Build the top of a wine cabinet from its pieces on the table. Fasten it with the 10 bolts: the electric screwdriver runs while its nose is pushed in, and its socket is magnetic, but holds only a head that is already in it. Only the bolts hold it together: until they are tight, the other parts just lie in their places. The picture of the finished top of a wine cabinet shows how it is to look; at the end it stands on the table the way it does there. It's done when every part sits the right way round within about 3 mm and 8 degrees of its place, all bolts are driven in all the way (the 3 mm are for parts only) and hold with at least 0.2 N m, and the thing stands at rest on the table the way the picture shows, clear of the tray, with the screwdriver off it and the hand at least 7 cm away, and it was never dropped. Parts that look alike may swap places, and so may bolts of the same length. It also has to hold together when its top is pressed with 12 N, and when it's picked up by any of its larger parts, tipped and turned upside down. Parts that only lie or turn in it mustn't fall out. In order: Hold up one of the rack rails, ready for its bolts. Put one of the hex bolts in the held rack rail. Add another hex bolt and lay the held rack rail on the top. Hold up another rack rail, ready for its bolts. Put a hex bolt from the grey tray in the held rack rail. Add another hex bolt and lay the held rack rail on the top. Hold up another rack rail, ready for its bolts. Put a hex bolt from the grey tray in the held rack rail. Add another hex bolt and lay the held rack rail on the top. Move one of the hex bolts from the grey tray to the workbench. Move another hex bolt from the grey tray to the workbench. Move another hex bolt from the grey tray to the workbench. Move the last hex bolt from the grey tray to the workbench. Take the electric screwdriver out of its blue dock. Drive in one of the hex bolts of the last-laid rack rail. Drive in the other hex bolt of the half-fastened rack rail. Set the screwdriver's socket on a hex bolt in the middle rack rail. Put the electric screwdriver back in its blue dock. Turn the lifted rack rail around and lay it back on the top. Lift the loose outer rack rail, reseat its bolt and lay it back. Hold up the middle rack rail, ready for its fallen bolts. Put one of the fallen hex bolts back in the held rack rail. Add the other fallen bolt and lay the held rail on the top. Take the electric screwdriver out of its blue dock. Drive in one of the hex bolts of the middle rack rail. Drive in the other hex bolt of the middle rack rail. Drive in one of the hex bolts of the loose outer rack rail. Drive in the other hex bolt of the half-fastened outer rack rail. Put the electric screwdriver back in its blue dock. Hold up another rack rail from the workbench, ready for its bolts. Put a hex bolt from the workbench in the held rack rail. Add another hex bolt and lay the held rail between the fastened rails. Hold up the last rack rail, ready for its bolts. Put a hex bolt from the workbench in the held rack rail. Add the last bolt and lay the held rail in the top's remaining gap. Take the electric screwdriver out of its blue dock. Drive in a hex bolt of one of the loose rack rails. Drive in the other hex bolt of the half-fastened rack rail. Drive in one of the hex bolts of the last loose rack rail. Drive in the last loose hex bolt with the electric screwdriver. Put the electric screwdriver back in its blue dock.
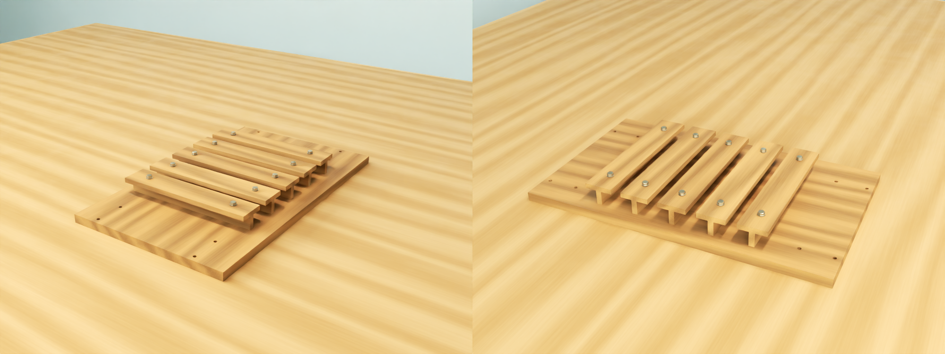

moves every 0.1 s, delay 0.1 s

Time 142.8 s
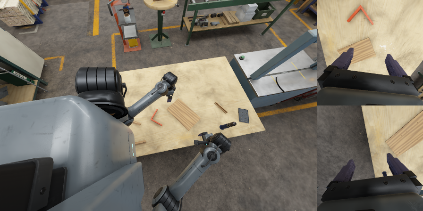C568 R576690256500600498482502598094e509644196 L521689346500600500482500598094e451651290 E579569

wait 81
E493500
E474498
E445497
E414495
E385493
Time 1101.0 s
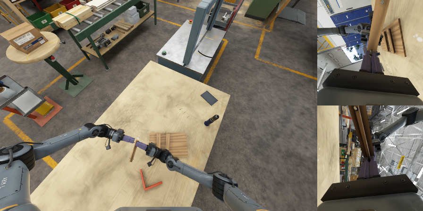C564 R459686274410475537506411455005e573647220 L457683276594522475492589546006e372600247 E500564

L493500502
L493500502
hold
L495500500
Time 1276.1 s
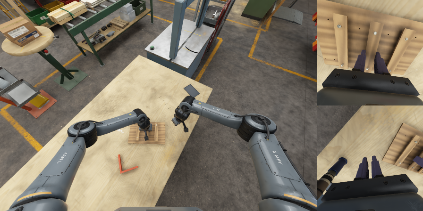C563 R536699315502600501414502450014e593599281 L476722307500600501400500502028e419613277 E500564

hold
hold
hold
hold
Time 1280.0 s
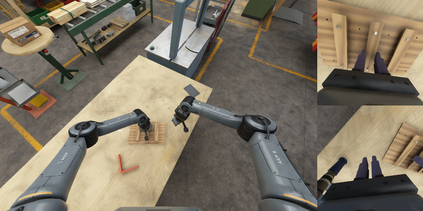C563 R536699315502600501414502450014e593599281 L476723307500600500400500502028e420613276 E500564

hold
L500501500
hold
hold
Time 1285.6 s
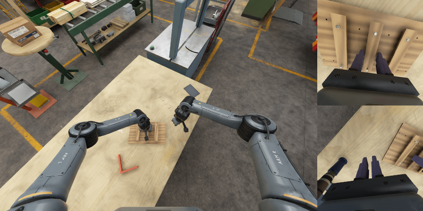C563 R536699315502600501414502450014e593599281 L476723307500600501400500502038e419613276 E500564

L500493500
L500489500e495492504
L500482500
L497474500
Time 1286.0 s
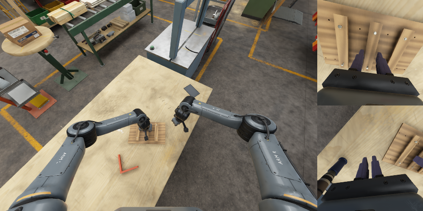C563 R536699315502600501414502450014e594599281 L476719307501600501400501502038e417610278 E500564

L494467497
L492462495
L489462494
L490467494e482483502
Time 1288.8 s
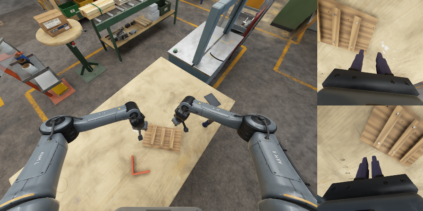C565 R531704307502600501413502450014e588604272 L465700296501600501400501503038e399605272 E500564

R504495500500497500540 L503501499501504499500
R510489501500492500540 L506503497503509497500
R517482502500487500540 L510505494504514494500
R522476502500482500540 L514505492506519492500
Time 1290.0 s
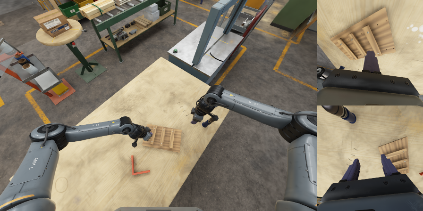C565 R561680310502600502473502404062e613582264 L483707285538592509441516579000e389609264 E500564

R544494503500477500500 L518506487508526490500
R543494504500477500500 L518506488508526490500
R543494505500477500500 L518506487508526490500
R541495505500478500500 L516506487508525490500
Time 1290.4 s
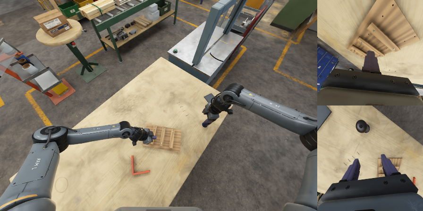C565 R580677311500600502508502400062e622578255 L491709279554584501480511597000e391611263 E500564

R538495504500479500500 L515506488507524491500e510502507
R532496503500482500500e508492491 L513504490506520493500
R524497502500487499500 L509503493504514495500
R514497502500492499500 L505502495502508497500
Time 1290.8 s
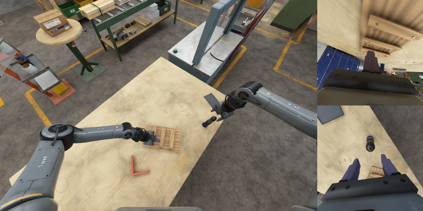C565 R595675312500600502536502407062e625574251 L497711274562578490513502599000e395611266 E500564

R505499500500497500500 L501501498501503498500
hold
L499500500500500500500
L500500500
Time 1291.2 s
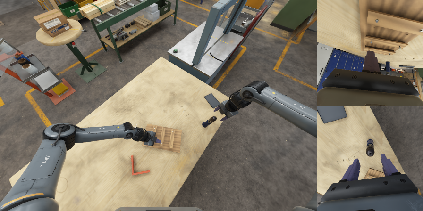C565 R598674312500600502541502409062e626574251 L498711273564576488518500598000e395612266 E500564

hold
hold
hold
hold
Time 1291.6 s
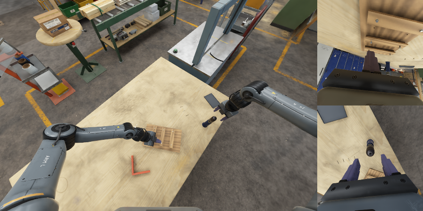C565 R598674313500600502540502409062e626574251 L498711273564576488518500598000e395612266 E500564

hold
hold
hold
R500504500
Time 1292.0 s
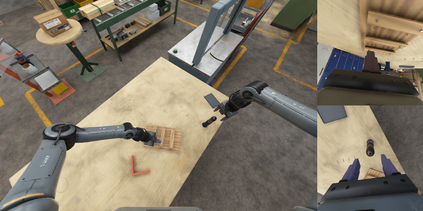C565 R598674313500600502540502409062e626574251 L498711273564576488518500598000e395612266 E500564

R500509500
R500517500
R500526500
R500534499
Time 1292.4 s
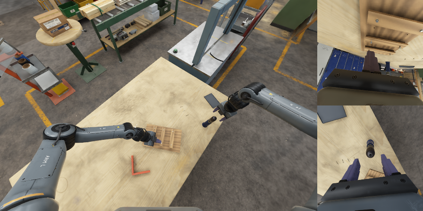C565 R598680313500600502541502409062e624577252 L498711273564576488518500598000e395612266 E500564

R500537499
R499536500
R500532501
R500527500
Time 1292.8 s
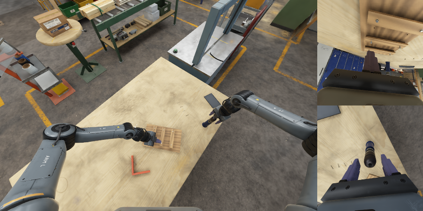C565 R597696312500600502540501409062e620585255 L498711273564576488518500598000e395612266 E500564

R500522499
R500515500
R500509501
R500504501
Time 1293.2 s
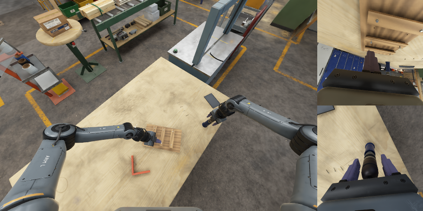C565 R597704312500600502540502409062e618589257 L498711273564576488518500598000e395612266 E500564

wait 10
R500500500500500500460
R500500500500500500460
R500500500500500500460
hold
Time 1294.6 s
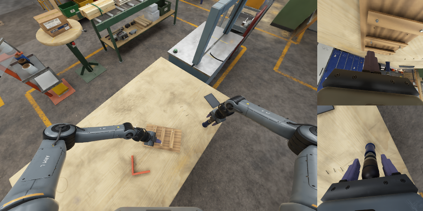C565 R597705313500600502540502409062e618589257 L498711273564576488518500598000e395612266 E500564

hold
R500500500500500500460
R500500500500500500460
hold
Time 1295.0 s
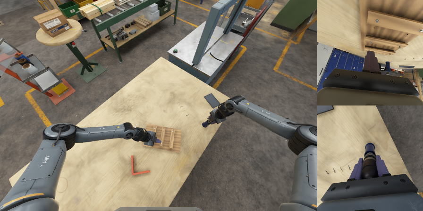C565 R598705312500600502540502409035e618589257 L498711273564576488518500598000e395612266 E500564

hold
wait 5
R500497500 L501501500
R500492501e503492500 L502503500
R501481501 L505505499
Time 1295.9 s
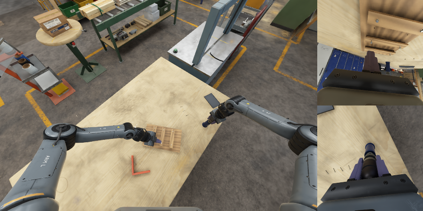C565 R597704312500600502541502409035e619588257 L498712272564576488518500598000e396612266 E500564

R501468501 L509508499
R500459500 L511509499
R500454500 L510509498
R497453500 L506507499
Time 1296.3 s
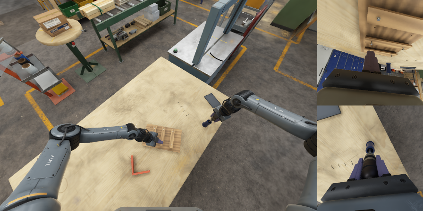C565 R597687312500600502540502409035e623579253 L502715272564576488518500598000e400615266 E500564

R493456500 L503503500
R484466498 L501501501
R474477496
R463487494e493494510
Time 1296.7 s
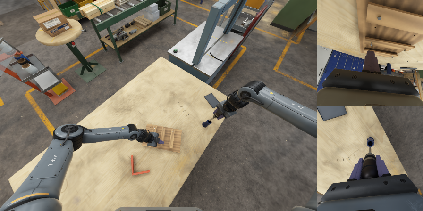C565 R591671311500600502540502409035e625574252 L503716272564576488518500598000e401616266 E500564

R456495492
R452499491500499500500
R451500491500498500500
R452502492500495500500
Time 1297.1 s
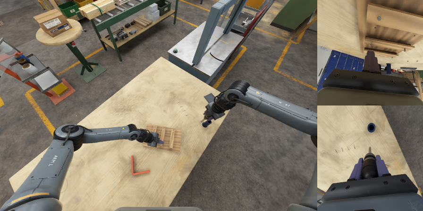C565 R570671308500600502542502409035e619575259 L503716272564576488518500598000e401616266 E500564

R452505493499490501500e477503523
R453509493499485501500
R454511493500481500500
R454512492500479500500
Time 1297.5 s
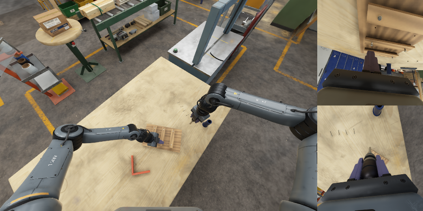C565 R549674304500600502560502420035e608576269 L503716272564576488518500598000e401616266 E500564

R453513492500479501500
R454513492500479501500
R454512492500478500500e463506519
R454513492500479500500
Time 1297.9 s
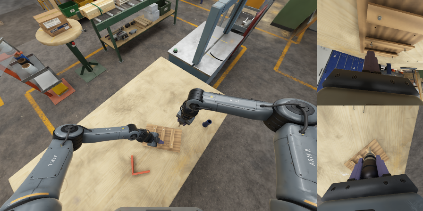C565 R528680300499600501583502444035e592581278 L503716272564576488518500598000e401616266 E500564

R455514494501480501500
R461515495501483501500
R467515497500488500500
R476514499500493500500
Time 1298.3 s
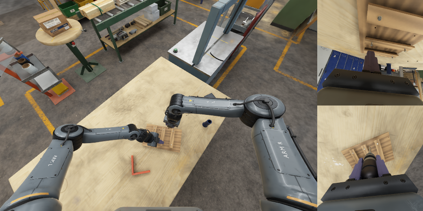C565 R511687298498600501594502467035e576586283 L503716272564576488518500598000e401616266 E500564

R486511501
R494507501
R498502501500500500500
hold
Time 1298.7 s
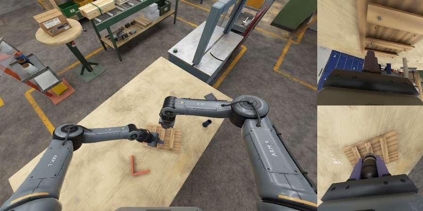C565 R507691298498600501595502470035e572588283 L503716272564576488518500598000e401616266 E500564

hold
hold
hold
hold
R500499500
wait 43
L500500500
R498502500 L501502500
R496504500 L502504500
R495506500 L502506499
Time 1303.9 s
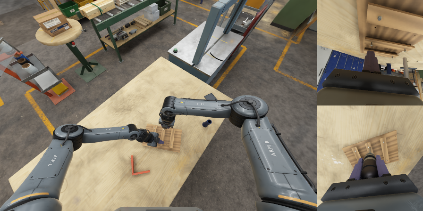C565 R506692298498600501595502470035e571589283 L504716272564576488518500598000e401616266 E500564

R495507500 L502507499
R497506500 L501506500
L499505500
R500500500 L499504500e504499501
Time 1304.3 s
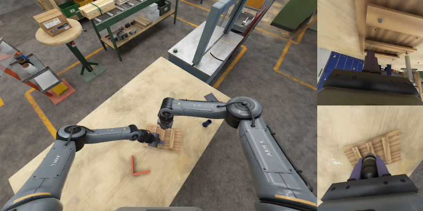C565 R505695298498600501595502470035e569590283 L504719271564576488518500598000e403618265 E500564

L500504500
hold
hold
L500500500
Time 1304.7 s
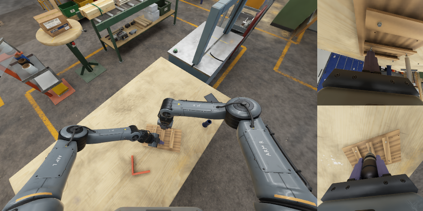C565 R505696298498600501595502470035e569591283 L504721271564576488518500598000e404618265 E500564

hold
hold
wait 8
L500501500
L499502500
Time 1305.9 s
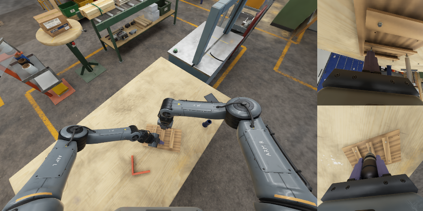C565 R505695298498600501595502470035e569591283 L504721271564576488518500598000e404618265 E500564

L499502500
L499503500
hold
L499503499
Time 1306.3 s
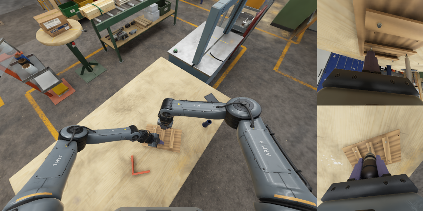C565 R505695298498600501595502470035e569591283 L504721272564576488518500598000e404618265 E500564

hold
hold
hold
hold
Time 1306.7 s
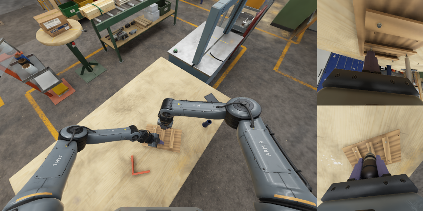C565 R505696298498600501595502470035e569591283 L504721272564576488518500598000e404618265 E500564

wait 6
L499504499
L498505499
L498506499
hold
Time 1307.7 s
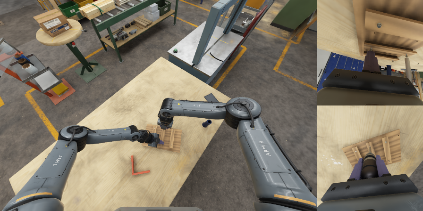C565 R505695298498600501595502470035e569591283 L504721272564576488518500598000e404618265 E500564

hold
hold
hold
hold
hold
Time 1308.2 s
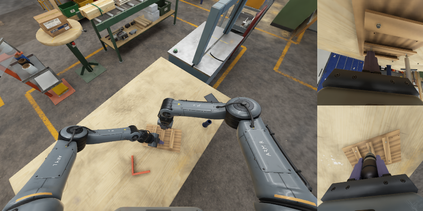C565 R505695298498600501595502470035e569591283 L504721272564576488518500598000e404618265 E500564

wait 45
L499507497
hold
L499507497
L499507496
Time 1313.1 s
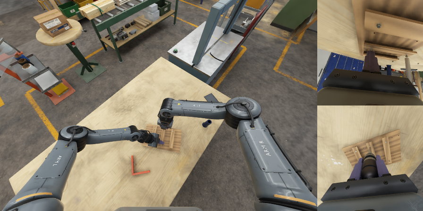C564 R505695298498600501595502470035e569591283 L504721272565575488518500598000e404619265 E500564

hold
hold
R500499500
hold
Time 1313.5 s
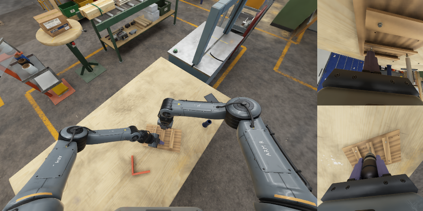C565 R505695298498600501595502470035e569591283 L504721271565575488518500598000e404619265 E500564

hold
hold
hold
hold
